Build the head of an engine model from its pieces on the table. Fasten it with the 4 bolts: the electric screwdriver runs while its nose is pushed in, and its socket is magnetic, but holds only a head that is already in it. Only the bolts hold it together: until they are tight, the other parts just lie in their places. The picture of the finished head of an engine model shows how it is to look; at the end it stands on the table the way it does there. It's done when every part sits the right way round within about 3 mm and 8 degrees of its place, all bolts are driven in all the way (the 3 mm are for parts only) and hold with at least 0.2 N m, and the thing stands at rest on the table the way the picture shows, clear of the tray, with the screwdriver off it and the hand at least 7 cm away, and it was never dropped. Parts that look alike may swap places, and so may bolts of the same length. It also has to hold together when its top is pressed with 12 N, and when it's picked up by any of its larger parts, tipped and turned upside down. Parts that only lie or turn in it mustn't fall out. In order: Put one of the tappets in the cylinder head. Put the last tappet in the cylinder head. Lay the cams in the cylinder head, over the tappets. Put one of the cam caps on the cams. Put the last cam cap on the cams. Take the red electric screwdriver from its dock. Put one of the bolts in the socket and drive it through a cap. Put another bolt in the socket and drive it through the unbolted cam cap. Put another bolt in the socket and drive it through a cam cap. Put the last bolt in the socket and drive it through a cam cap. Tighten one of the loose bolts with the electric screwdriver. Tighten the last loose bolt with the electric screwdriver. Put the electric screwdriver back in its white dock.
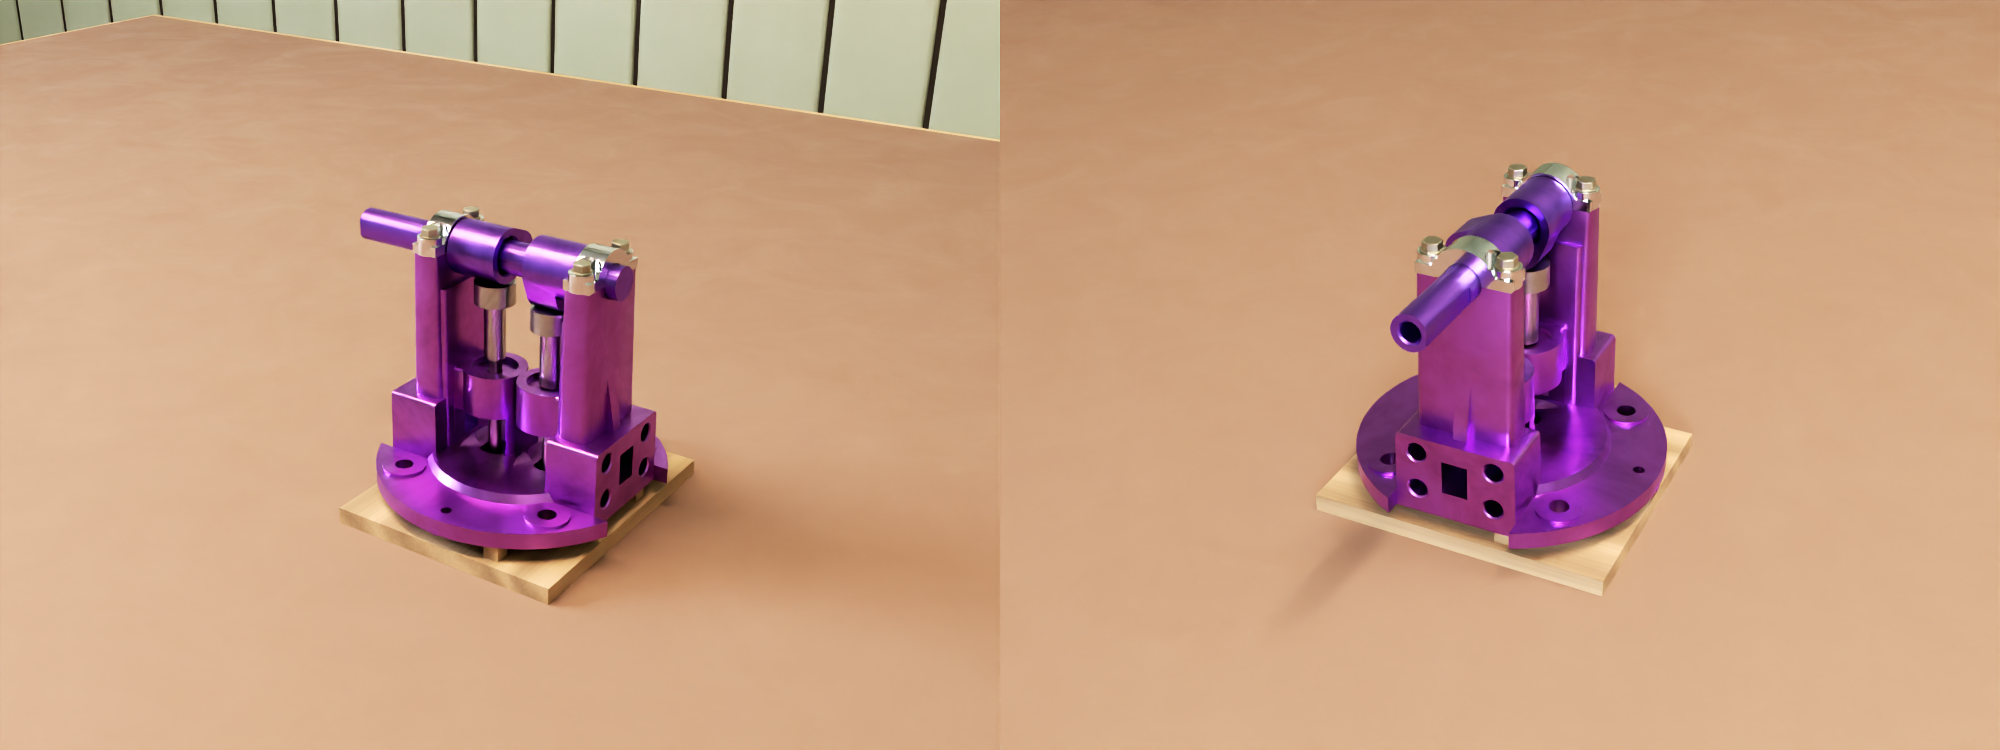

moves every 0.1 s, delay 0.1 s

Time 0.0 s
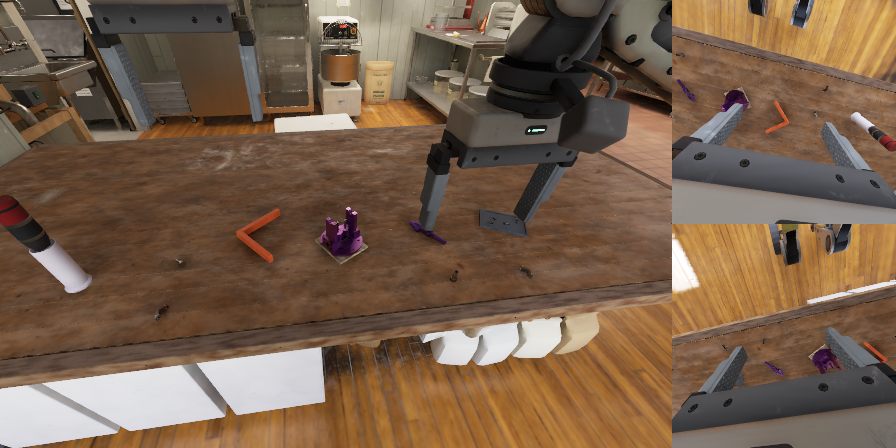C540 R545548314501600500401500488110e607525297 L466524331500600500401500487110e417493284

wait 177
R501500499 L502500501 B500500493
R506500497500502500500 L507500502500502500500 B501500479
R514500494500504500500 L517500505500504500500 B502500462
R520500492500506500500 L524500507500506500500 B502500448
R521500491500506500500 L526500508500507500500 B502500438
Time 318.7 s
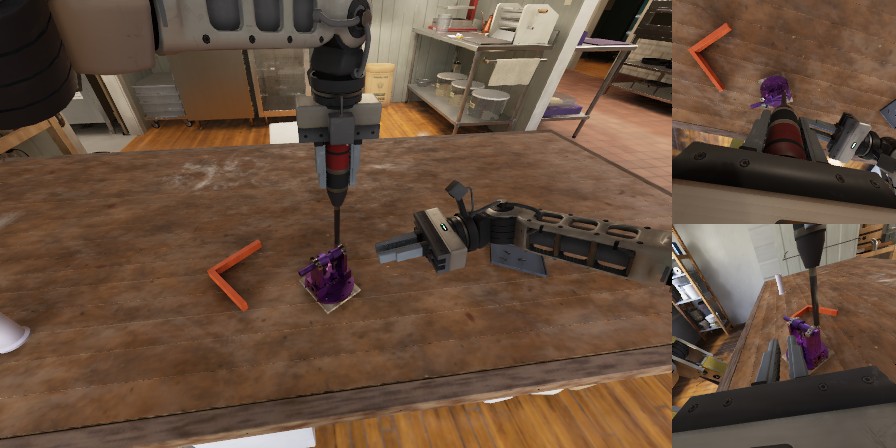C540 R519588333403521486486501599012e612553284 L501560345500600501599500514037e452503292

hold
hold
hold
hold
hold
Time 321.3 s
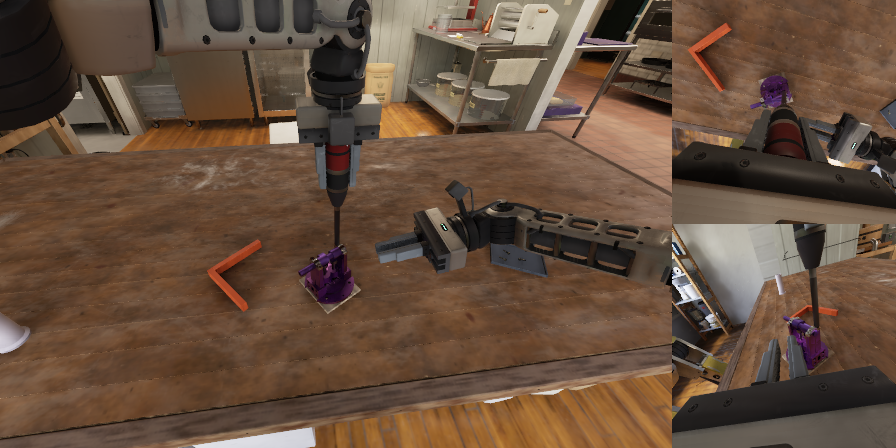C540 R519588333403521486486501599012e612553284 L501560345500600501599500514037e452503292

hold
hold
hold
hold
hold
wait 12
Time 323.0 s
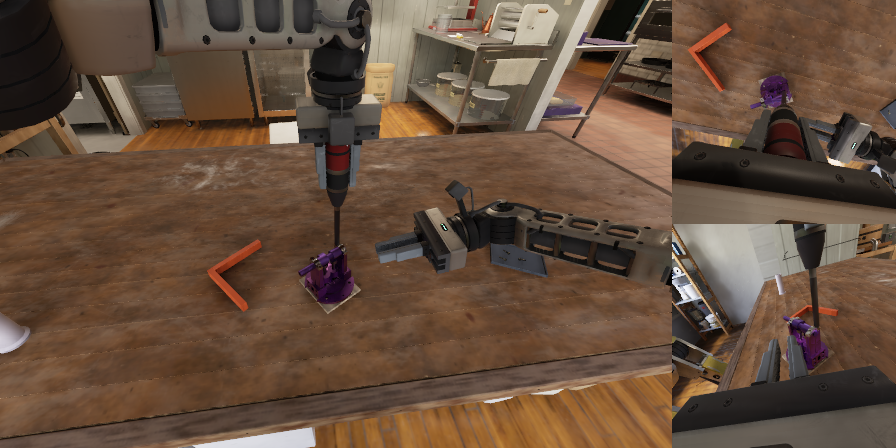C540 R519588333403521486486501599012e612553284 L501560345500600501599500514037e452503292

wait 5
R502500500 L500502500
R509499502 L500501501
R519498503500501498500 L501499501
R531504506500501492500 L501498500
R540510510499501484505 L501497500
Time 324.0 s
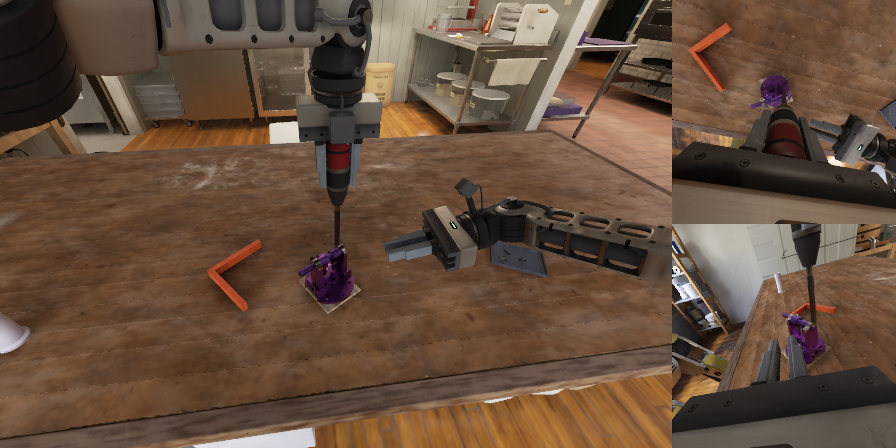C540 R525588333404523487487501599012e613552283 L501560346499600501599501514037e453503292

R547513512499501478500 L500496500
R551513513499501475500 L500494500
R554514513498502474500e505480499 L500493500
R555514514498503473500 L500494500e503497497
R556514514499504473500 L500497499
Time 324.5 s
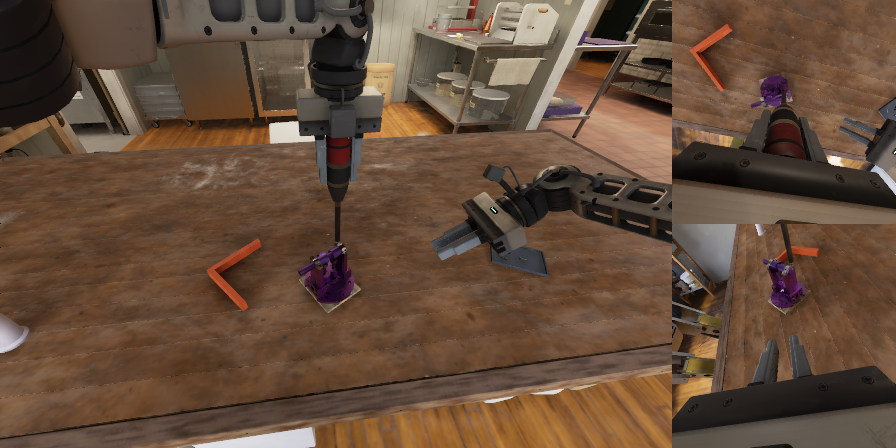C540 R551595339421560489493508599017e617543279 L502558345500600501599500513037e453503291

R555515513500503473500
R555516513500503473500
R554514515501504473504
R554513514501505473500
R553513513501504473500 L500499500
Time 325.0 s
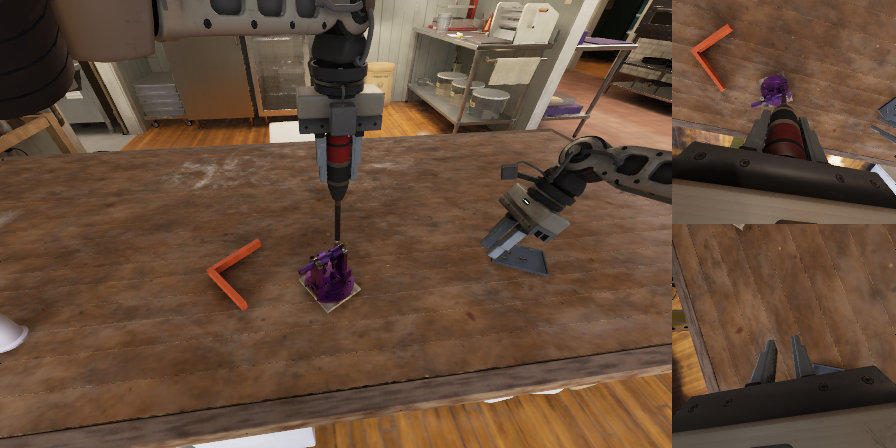C540 R581602346458591494505509599021e617537280 L502558345499600501599500513037e453502290

R554512515502504473500
R553510516503504474500
R544511514502504479500
R532513510502503485503
R517515506501501491500
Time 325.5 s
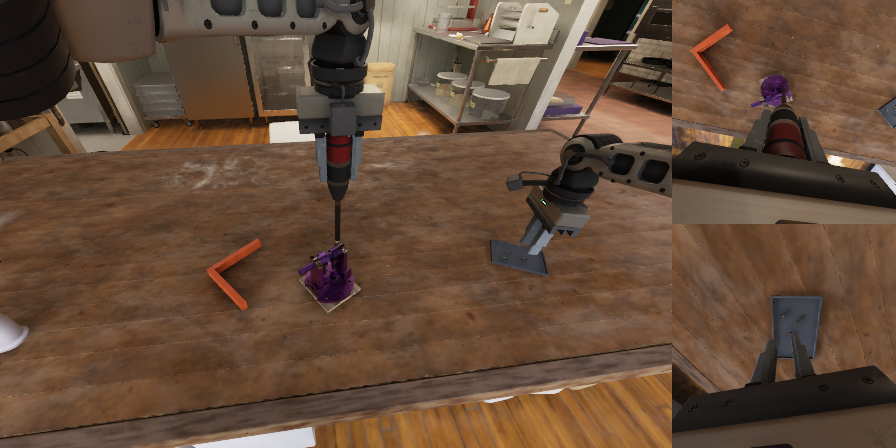C540 R607608354500600498515502599023e614535284 L502558345499600501599500513037e453502290

R506514503501500497496
R501511502
R500507501500500500500
hold
hold
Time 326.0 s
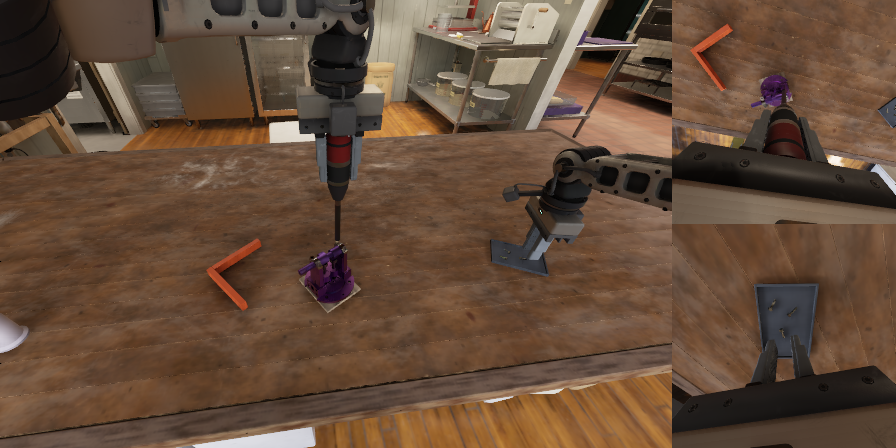C540 R610613355505600498516501599020e612538286 L502558345499600501599500513037e453502290

hold
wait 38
R501501500500500500490
R501506500500498500500
R502511500500496500500e498501502
R501512500
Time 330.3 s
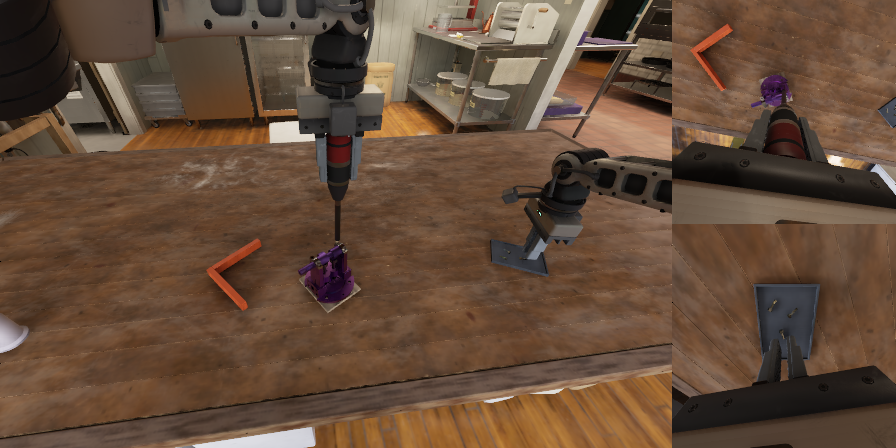C540 R611615355505600499514501599010e612538286 L502558345499600501599500513037e454502290

R500509501
R499506500500499500500
R500503500500499500503
hold
R501501500500500500496
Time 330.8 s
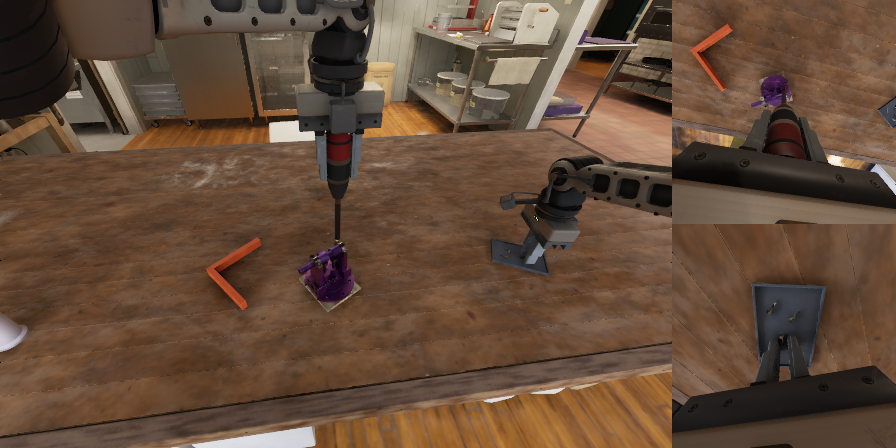C540 R611618355505600499512501599013e611538288 L502557345499600501599500513037e454501290

R501501500500500500487
hold
hold
hold
hold
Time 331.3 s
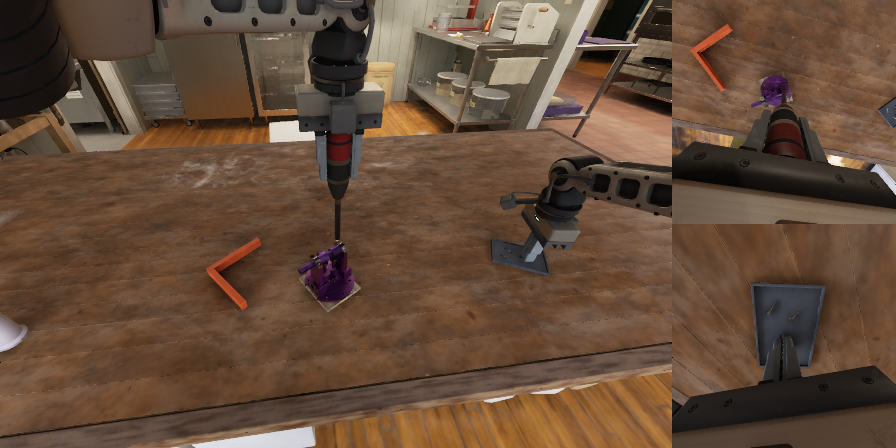C540 R611618355505600499511501599001e611538288 L502557345499600501599500513037e454502290

hold
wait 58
L500498500
R500494500 L501493498
R499486499 L502486494
R488481496500500505500 L503485479
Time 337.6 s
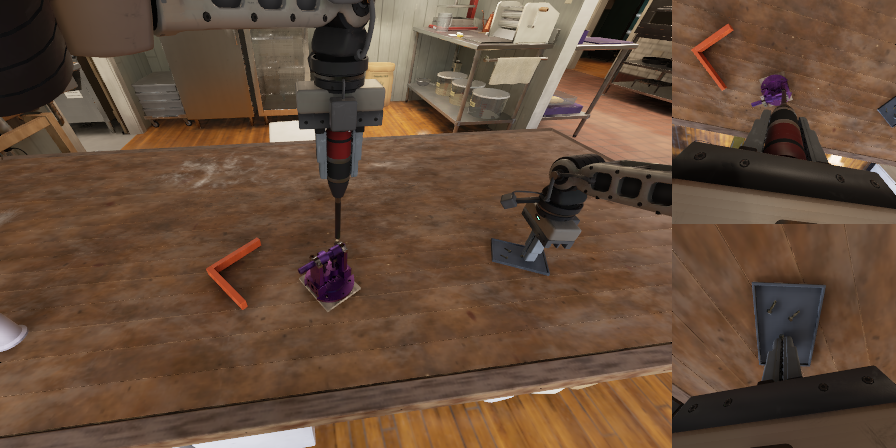C540 R611616355505600498512501599002e611538287 L502555344499600501599501513037e454501290

R474482492499499512500 L504489464
R460486488498497518500 L506494459
R450491484497496523500 L507496463
R446494482498497525500 L506497473
R447493482498497526500 L503497482
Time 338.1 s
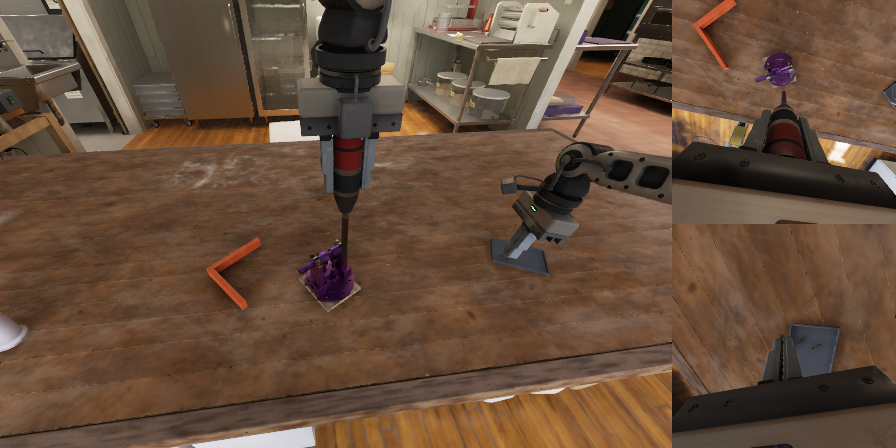C540 R592609349477597495507506600002e615536283 L505551327499600501599500513037e446491285

R446492483498497526500 L502498490
R445493483498497526500 L502498494
R445493483499497526500e502507496
R446493483500497526500 L500499498
R446491482500498526500
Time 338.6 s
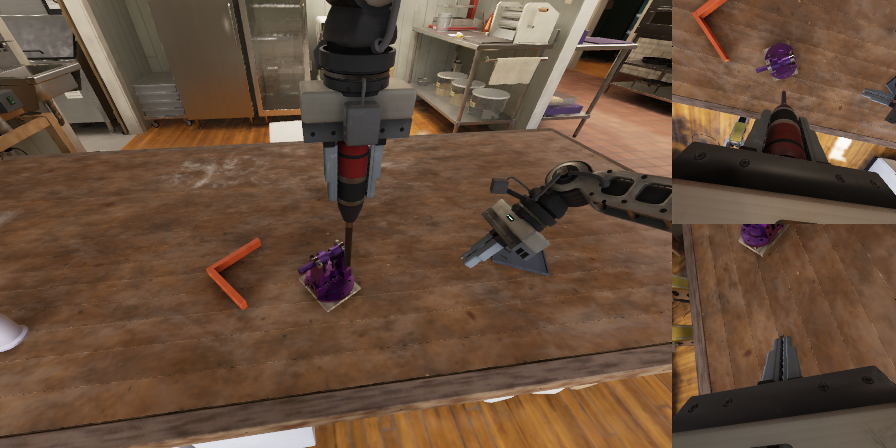C540 R564605340436576491497510599002e617540279 L506551323499600501599500513037e445489283

R446488482499498526500
R446486482500498526500
R447487483500498526500
R449489484500499526500
R451490485500499526500e490522506
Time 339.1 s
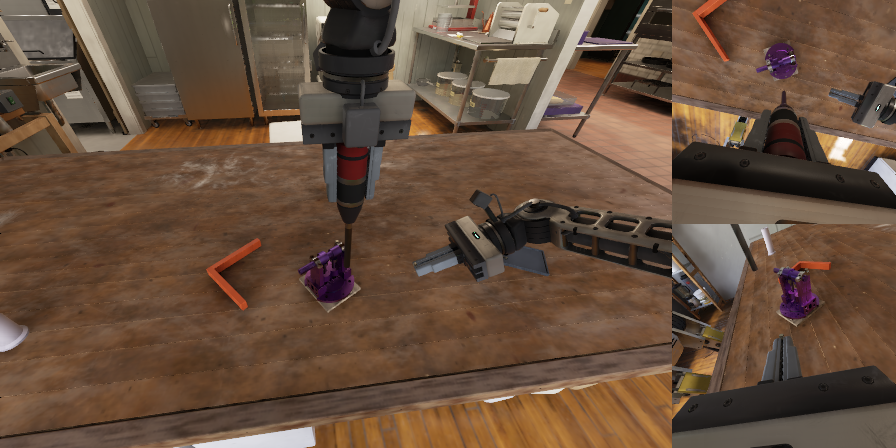C540 R535599331409539488489507599002e616548278 L506551322499600501599500513037e445489283

R452491485501499525500
R454491485501500523500 L500498500500501500500
R460491487500500518500
R469492491500500512500
R478493495500500506500
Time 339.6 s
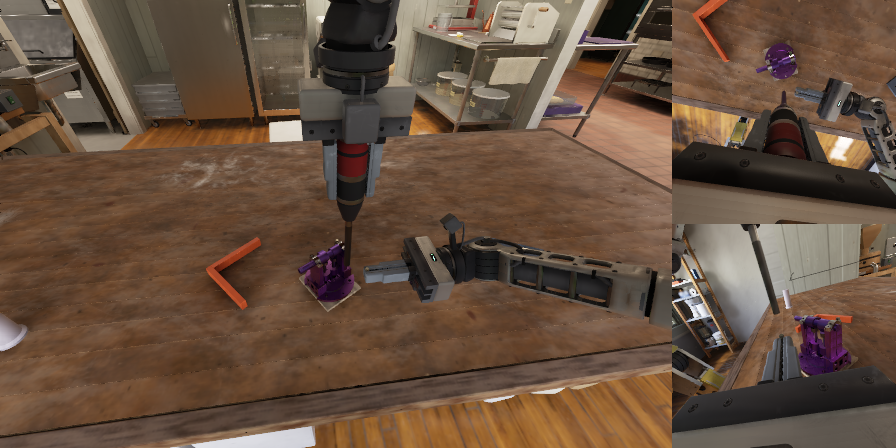C540 R512593324401501487487501599002e609561281 L505550323499600501599500513037e445489283

R485494497
R490495499500500501500
R494497499
R497499499
hold
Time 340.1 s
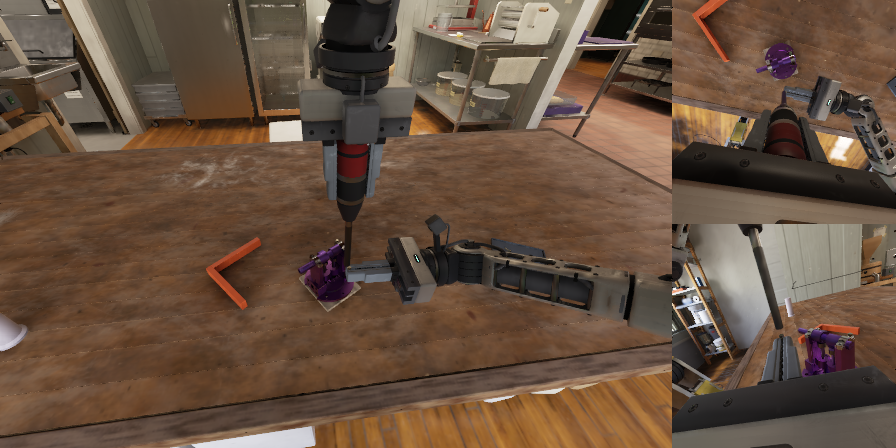C540 R505591323401496487487500599002e606564282 L506551323499600501599500513037e445489283

hold
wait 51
R500499500
R500497500
R499495499500501499500
R499495499
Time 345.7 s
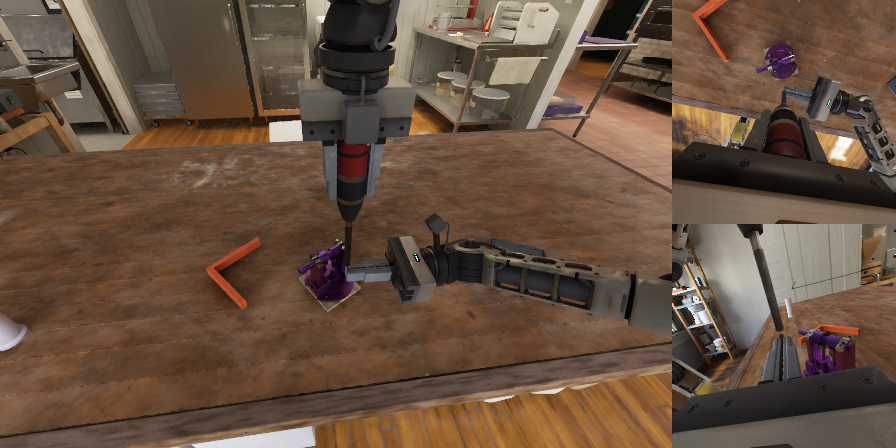C540 R505590323401497487487500599002e607564282 L506551323499600501599500513037e445489283

R499495500
R500496500
hold
R499498499
R497499499 L500501500
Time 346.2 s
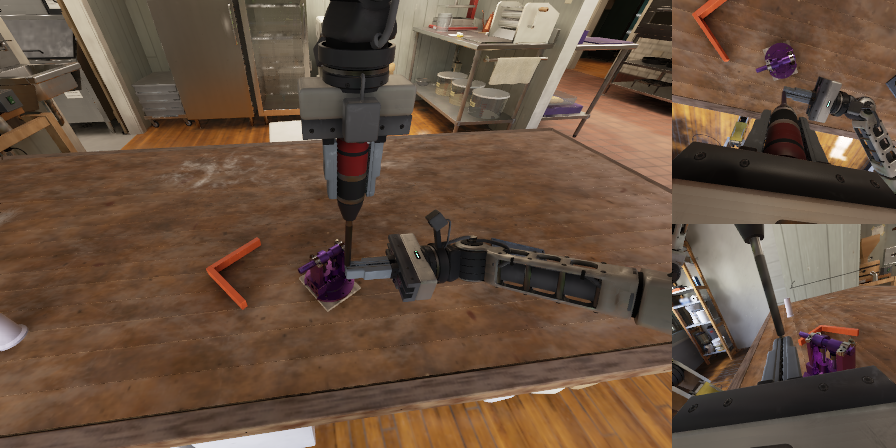C540 R505589322401498488488501599002e608563282 L506550322500600501599500513037e445489283

R497499499501499500500
R498499500501499497500
R500499500501500493500
R502499499501500490500e506482503 L500500500500502500500
R503499499501500489500 L500500500500506499500
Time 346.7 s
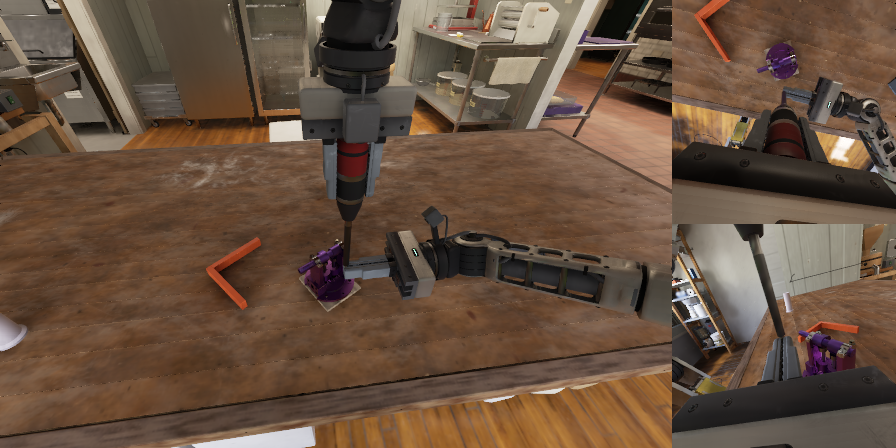C540 R504589322401505487487500599002e608561283 L505550322499600500599501512037e445489283

R503500500502500490500 L500501500501513499500
R502500501501500492500 L499501500501523500500
R502499501501500494500 L500500500501531500500
R501500500 L499499500500536500500
L499500500500539501500e497506504
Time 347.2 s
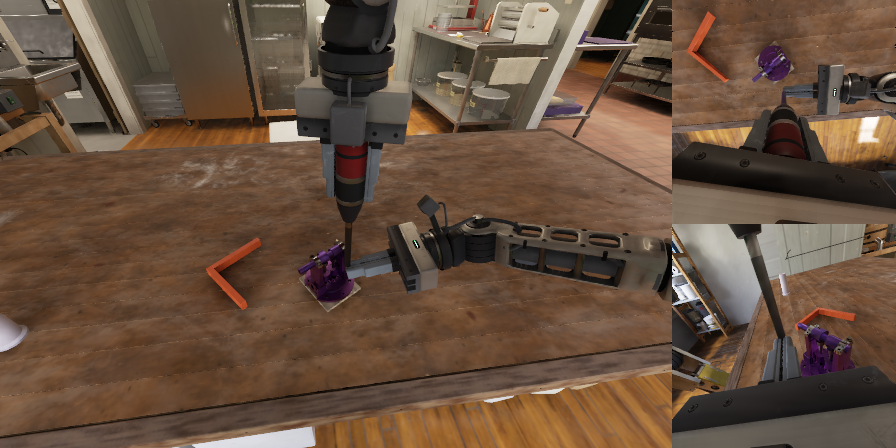C540 R505589323403521488488500599001e610553284 L506551322500600501597500474037e443491285

L499500500500540501500
L499499500500539501500
L499499501500539500500
L499500501500537500500
R500499499 L500500501500535500500
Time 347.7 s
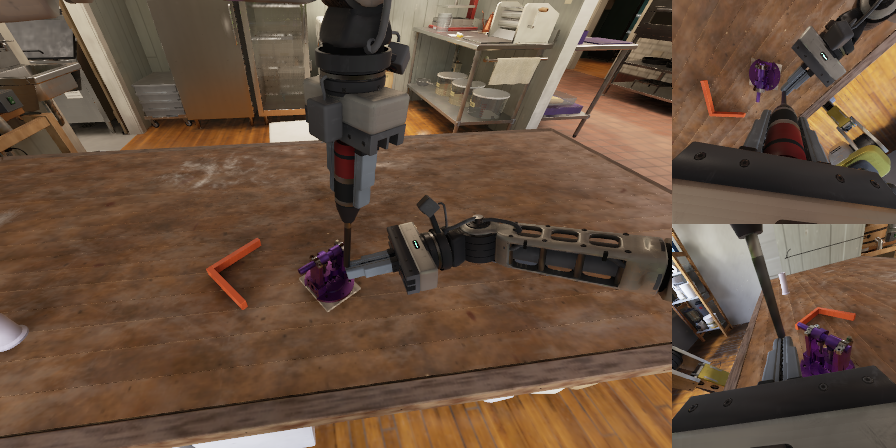C540 R505589322403521488488500599001e610553284 L505551322501600500555500416037e441496288

L500499501501531500500
R500498499 L499499501501524500500
R501498500 L499499501501515500500
L500499501501502501500
L500499500501494501500
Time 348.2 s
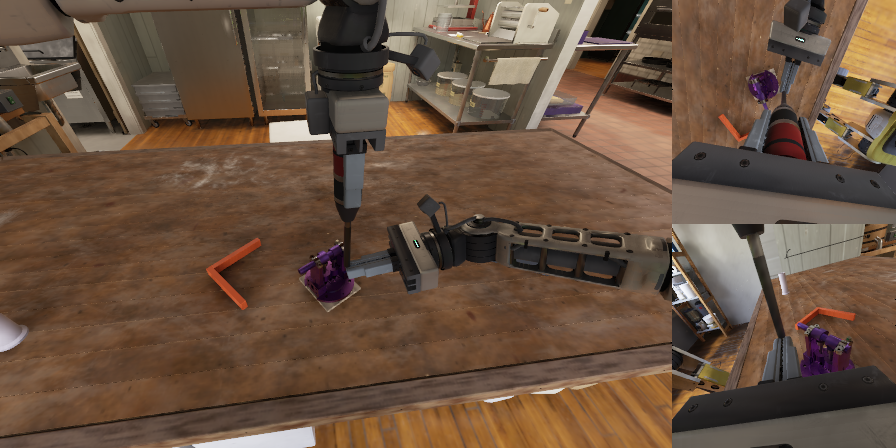C540 R505589322403521488488500599001e610553284 L505551323502600500515499401037e440499289

L499499500501494501500
R500499500
hold
hold
L500500500
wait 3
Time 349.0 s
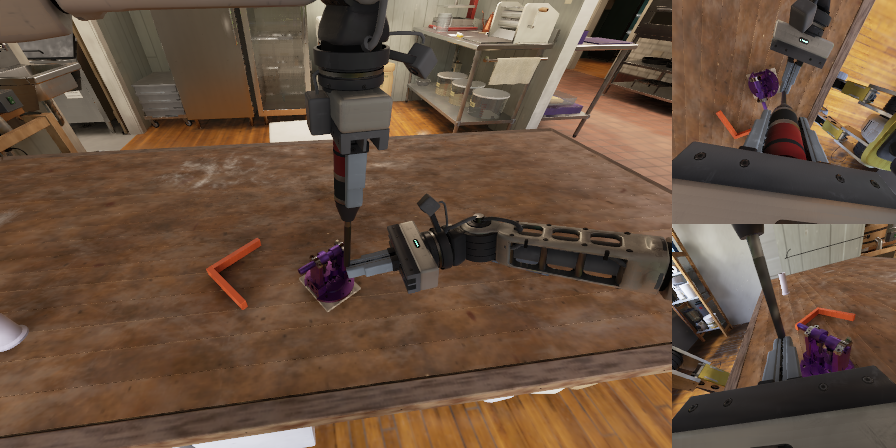C540 R505589323403521488488500599001e610553284 L505551323501600500522500402037e440499289

hold
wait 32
R500500500500500499515
R500500500500500499511
hold
hold
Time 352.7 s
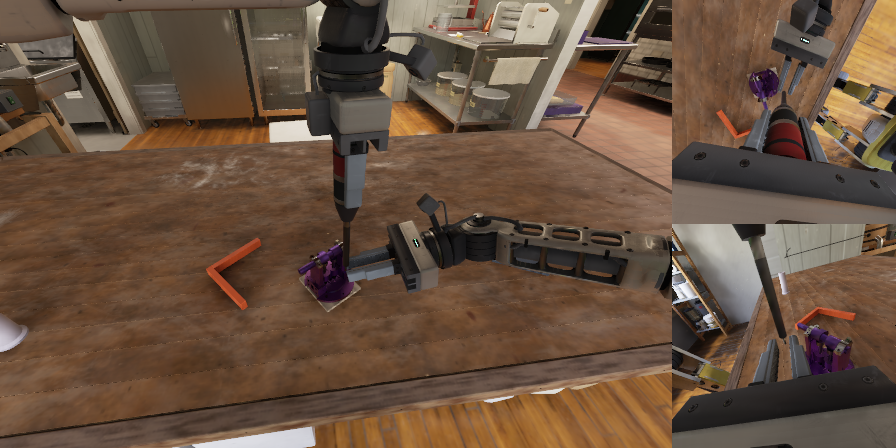C540 R505589323403522488488500599012e610553284 L505551323501600501522500402037e440499289

R503499500 L500498500
R508498500 L500496500
R512497501 L500495500
R511497502
R508498502 L499497500500499500500
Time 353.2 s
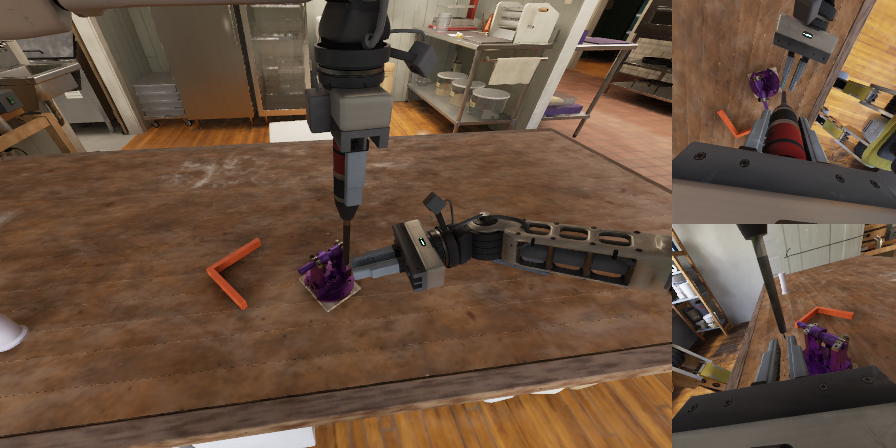C540 R508588323403522488488500599012e612552283 L505550323501600501522501402037e441498289

R506499501 L498498501500495500500
L496498503500489500500
L494499505500483500500e498495497
R500500500 L492500506500479500500
L492501507500477500500
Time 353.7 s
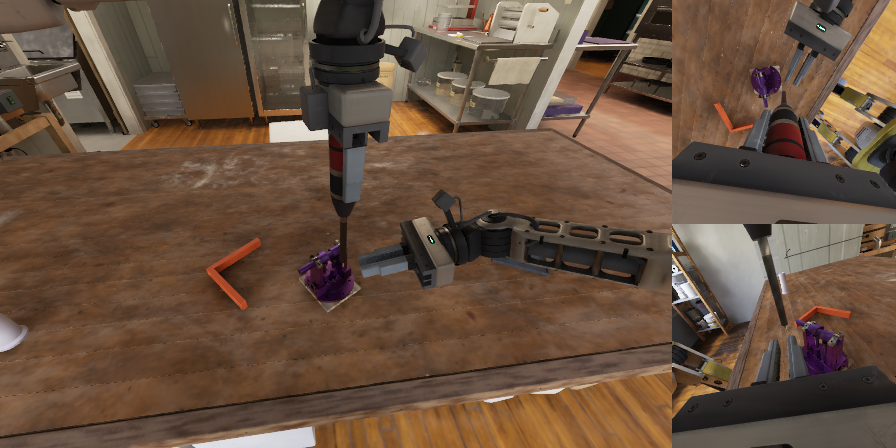C540 R511587323403522488488500599012e613551282 L503550324500600501536500407037e440497288

L492500507500476500500
L492499507500476500500
L492499507500476500500
L491499507500476501500
L491500507500476501500
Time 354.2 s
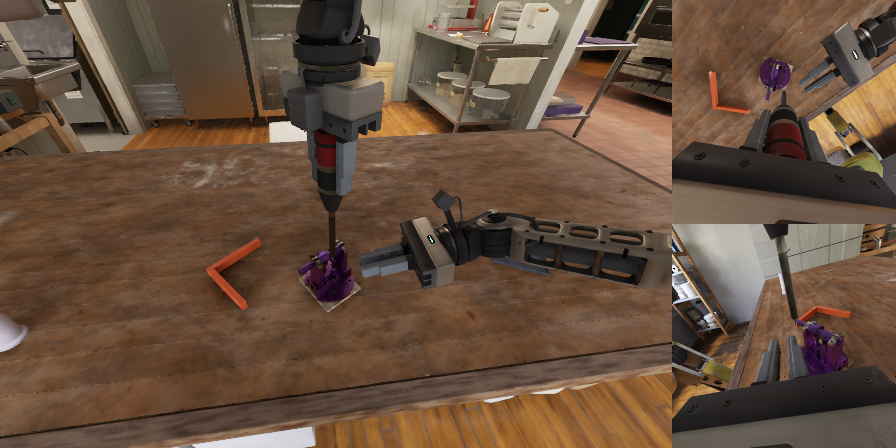C540 R511587323403522488488500599012e613551282 L499550328500600501572500431037e439496288

L492500507500476500500
L492500507501476500500
L492500506501476500500e499494496
L492501506500476500500
L492500507500476500500
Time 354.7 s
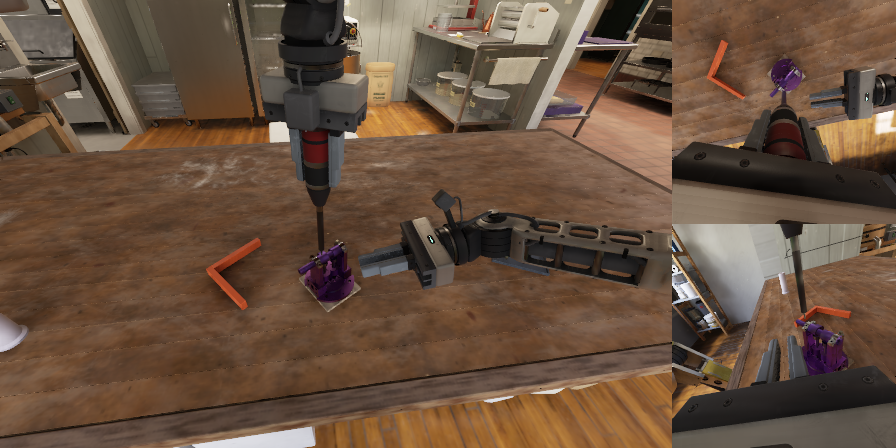C540 R511587323403522488488500599012e613551282 L495551332499600501595501470037e438494286

L492500507500477500500
L492500506500478500500
L494502504500483500500
L497505502500490500500
L499507501
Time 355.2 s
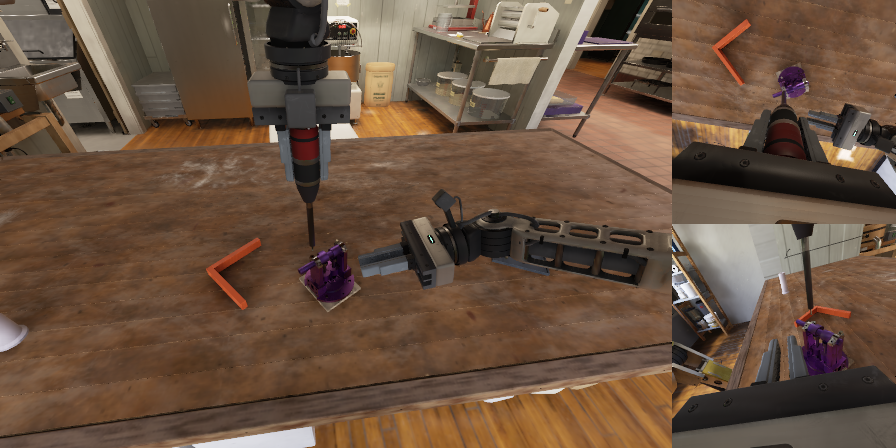C540 R511587323403522488488500599012e613551282 L490552335499600500600501510037e437494286

L500507500
L500504499
L501501499
hold
L500499500
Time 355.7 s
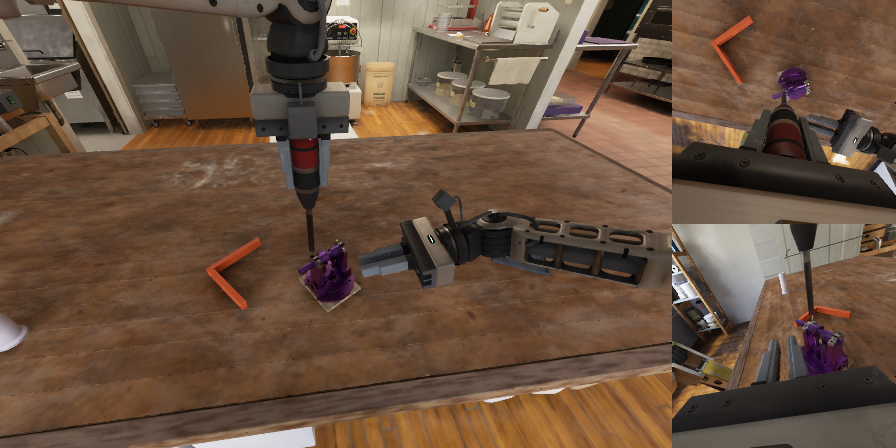C540 R511587323403522488488500599012e613551282 L490555335499600500599501513037e437495286

hold
hold
hold
hold
hold
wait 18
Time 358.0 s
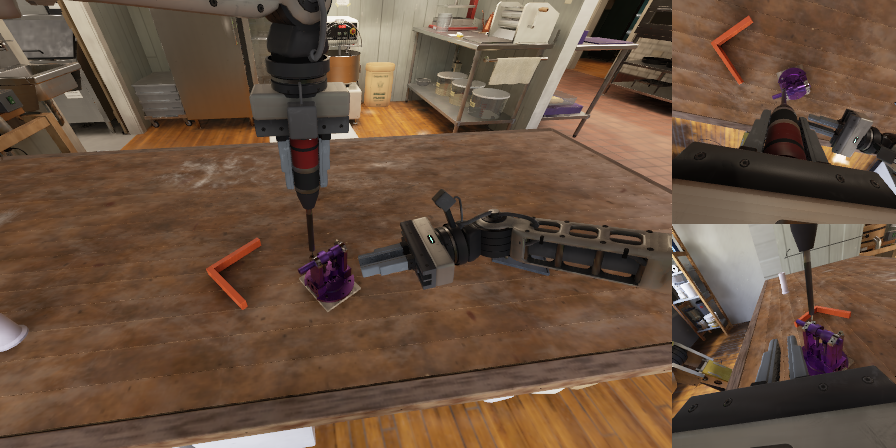C540 R511587323403522488488500599012e613551282 L490555335499600500599501512037e437495287

hold
hold
hold
hold
hold
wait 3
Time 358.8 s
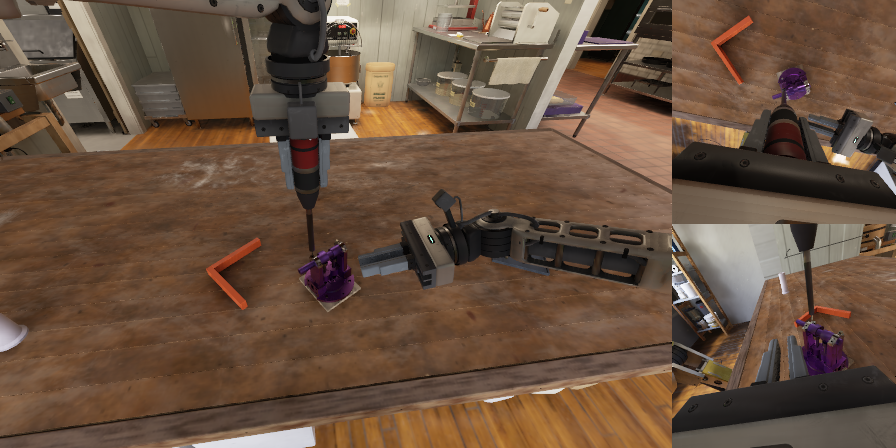C540 R511587323403522488488500599012e613551282 L490555335499600500599501512037e437495287

hold
hold
hold
hold
hold
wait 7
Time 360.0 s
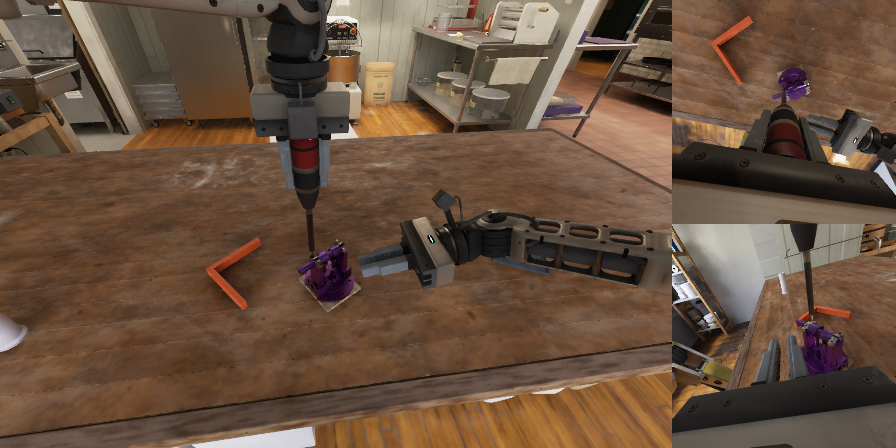C540 R511587323403522488488500599012e613551282 L490555335499600500599501512037e437495287

hold
hold
hold
hold
hold
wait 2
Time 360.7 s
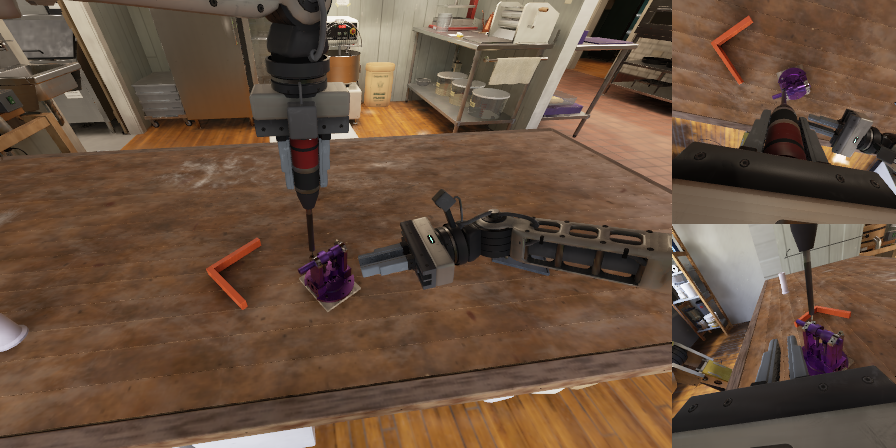C540 R511587323403522488488500599012e613551282 L490555335499600500599501512037e437495287

hold
hold
hold
hold
hold
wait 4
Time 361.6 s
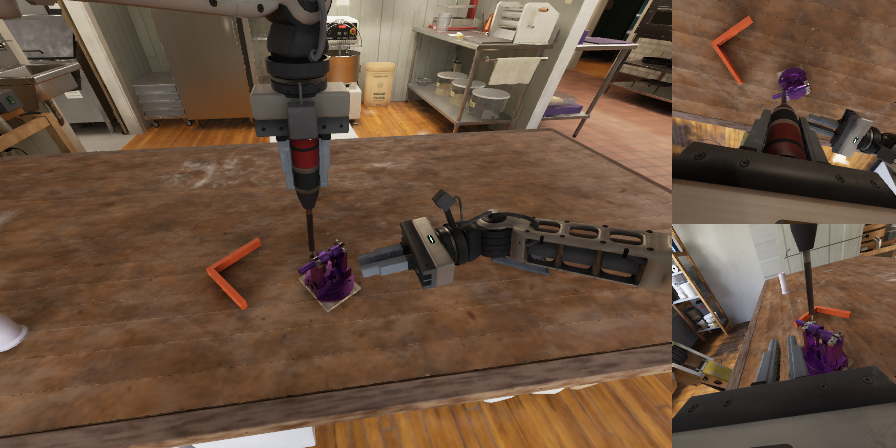C540 R511587323403522488488500599012e613551282 L490555335499600500599501512037e437495287

hold
hold
hold
hold
hold
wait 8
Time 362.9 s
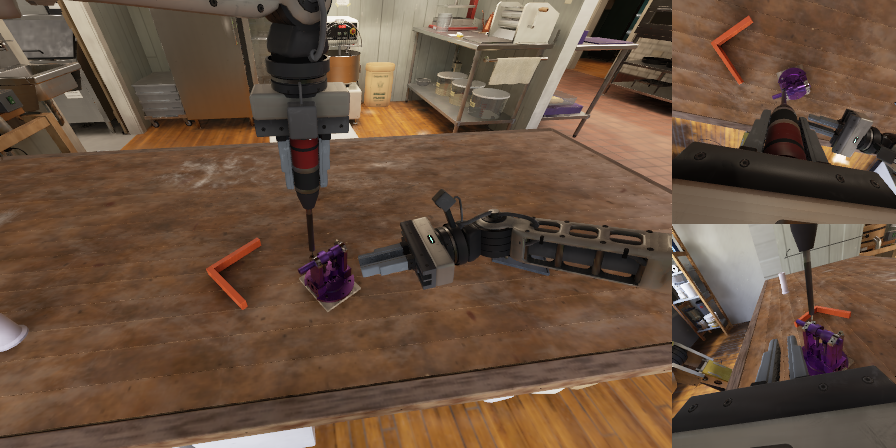C540 R511587323403522488488500599012e613551282 L490555335499600500599501512037e437495287

hold
hold
hold
hold
hold
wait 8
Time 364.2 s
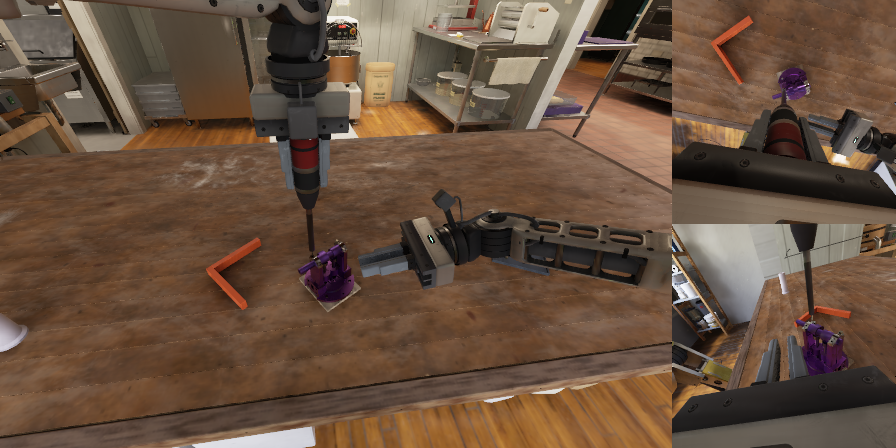C540 R511587323403522488488500599012e613551282 L490555335499600500599501512037e437495287

hold
hold
hold
hold
hold
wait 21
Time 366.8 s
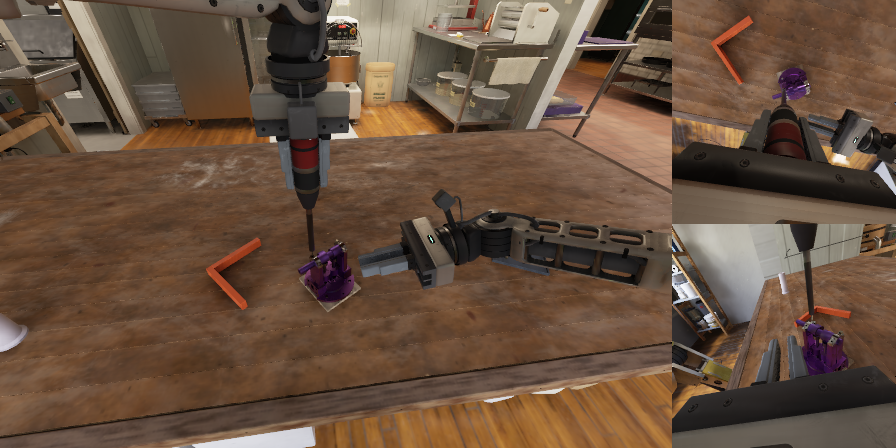C540 R511587323403522488488500599012e613551282 L490555335499600500599501512037e437495287

hold
hold
hold
hold
hold
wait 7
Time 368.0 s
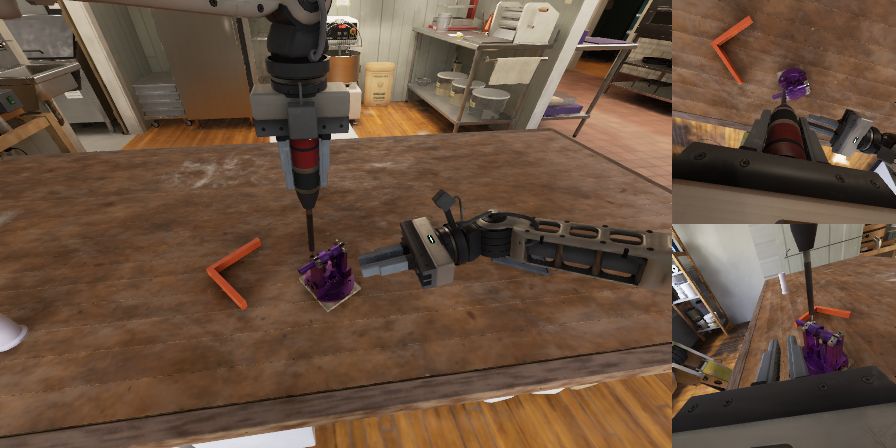C540 R511587323403522488488500599012e613551282 L490555335499600500599501512037e437495287

hold
hold
hold
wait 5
L500499501
L499500503
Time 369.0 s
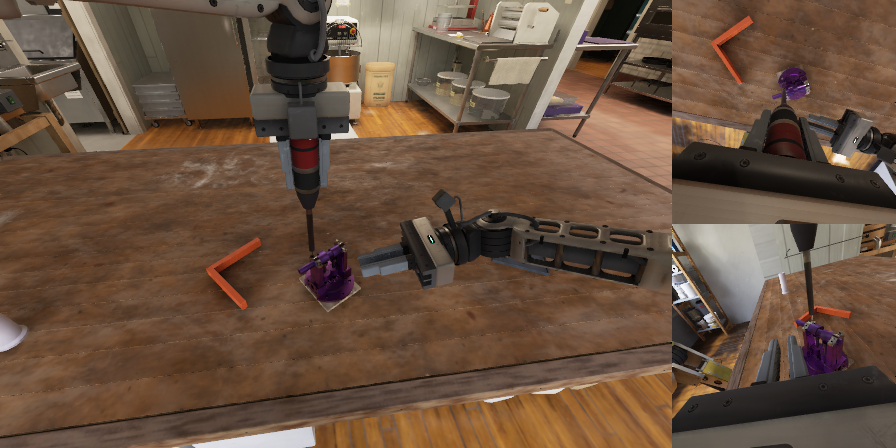C540 R511587323403522488488500599012e613551282 L490555335499600500599501512037e437495287

L499501502
L500501500
L501501499
hold
L500501500
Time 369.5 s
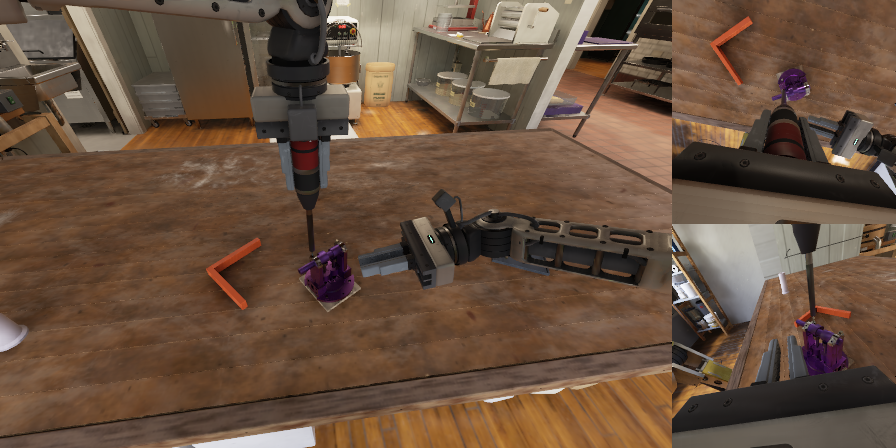C540 R511587323403522488488500599012e613551282 L490556336499600500599501512037e437495287

L500501500
L500501500
L500501500
L500502500
L500503500
hold
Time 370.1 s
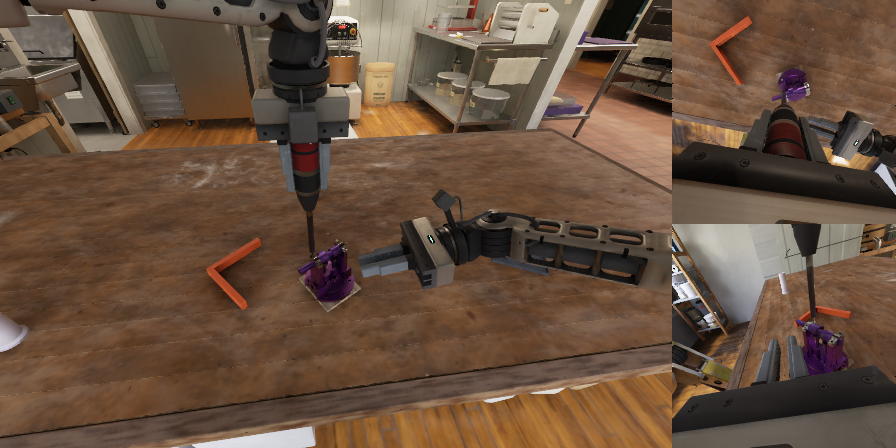C540 R511587323403522488488500599012e613551282 L490556336499600500599501512037e437495287

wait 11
L500501500
L500498500
L500495500
L500494500
L500494500
